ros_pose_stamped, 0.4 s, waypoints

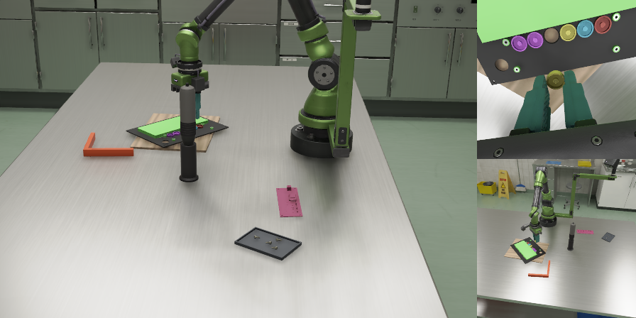R 363 -24 76, -1 1 -100, -72 -70 0, 20. Camera 156 1829 712, 4 -92 -38, -100 -4 1
pose: {position: {x: 0.3626, y: -0.0239, z: 0.0759}, orientation: {x: -0.921, y: 0.388, z: 0.007, w: 0.004}}
gripper: {position: 0.0198}

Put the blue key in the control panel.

pose: {position: {x: 0.3873, y: -0.0506, z: 0.0503}, orientation: {x: -0.926, y: 0.377, z: 0.001, w: 0.003}}
gripper: {position: 0.0171}
